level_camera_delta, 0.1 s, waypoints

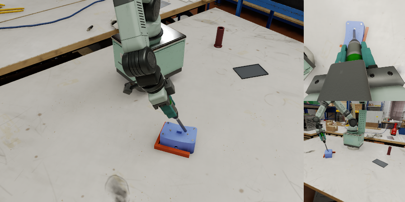R 60 610 678, 42 89 16, 5 15 -99, 34. Camera 816, 0 65 76, 100 0 0

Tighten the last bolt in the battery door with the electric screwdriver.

R510480515490500528466
